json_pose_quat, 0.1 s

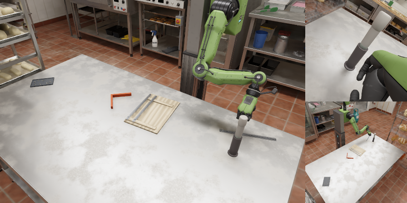R 396 -462 95, 8 -3 -100, -12 -99 2, 12, tips 17 28 107, 17 66 108, 6 44 74, -10 40 66. Base. Camera 535 -1409 845, -48 64 -59, 80 60 0
{"arm": {"position": [0.396, -0.462, 0.095], "rotation": [0.011, 0.997, -0.058, 0.043], "gripper": 0.012, "thumb": [0.017, 0.028, 0.107], "index": [0.017, 0.066, 0.108], "middle": [0.006, 0.044, 0.074], "ring": [-0.010, 0.040, 0.066]}, "base": [0.000, 0.000, 0.000]}

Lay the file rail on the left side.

{"arm": {"position": [0.403, -0.453, 0.100], "rotation": [0.013, 0.999, 0.021, 0.031], "gripper": 0.013, "thumb": [0.017, 0.027, 0.107]}}
